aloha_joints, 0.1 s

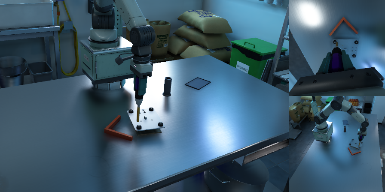R joints 23 43 23 93 -21 49 -79, 522 -96 214, 0 0 -100, -100 4 0, 32. Camera 1450 -645 749, -75 47 -46, 50 86 6
[0.402, 0.745, 0.406, 1.625, -0.361, 0.850, -1.386, 0.34]

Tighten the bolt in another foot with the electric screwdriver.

[0.391, 0.778, 0.401, 1.579, -0.365, 0.862, -1.387, 0.00]
